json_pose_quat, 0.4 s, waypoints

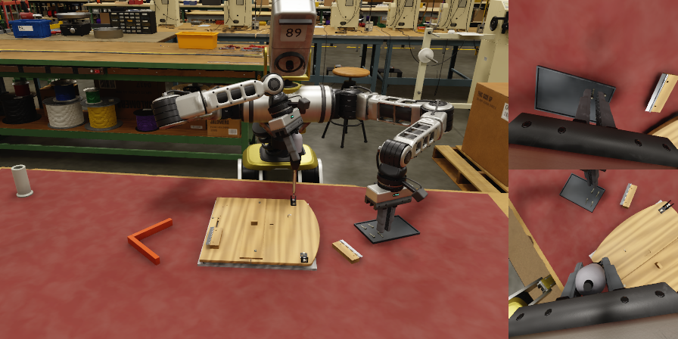R 322 14 174, 21 37 -90, 87 -50 0, 33. L 492 227 36, 0 0 -100, 36 -93 0, 11. Base. Camera 1408 -137 628, -91 2 -42, 2 100 0
{"right": {"position": [0.322, 0.014, 0.174], "rotation": [0.111, -0.844, -0.488, -0.191], "gripper": 0.033}, "left": {"position": [0.492, 0.227, 0.036], "rotation": [0.002, -0.983, -0.181, -0.001], "gripper": 0.011}, "base": [0.000, 0.000, 0.000]}

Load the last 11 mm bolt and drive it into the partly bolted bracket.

{"right": {"position": [0.321, 0.012, 0.163], "gripper": 0.023}, "left": {"gripper": 0.021}}
